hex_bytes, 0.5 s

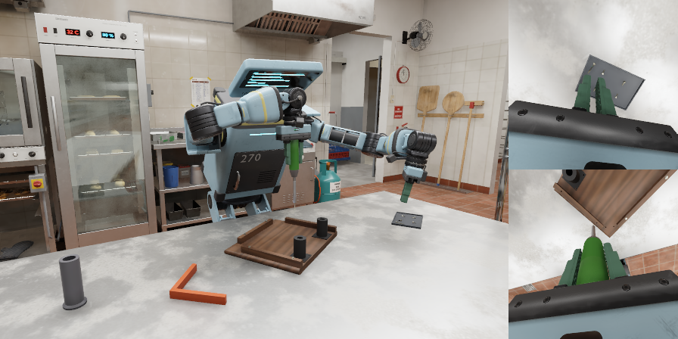R 134 176 1083, 3 100 0, -93 3 -36, 34. L 534 323 1104, -19 98 4, 34 2 94, 10. Base. Camera 421, 0 19 98, 100 1 0

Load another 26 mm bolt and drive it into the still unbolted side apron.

7EE82988B7B4803807C905838AD97E7A25EEA0FE90800800800
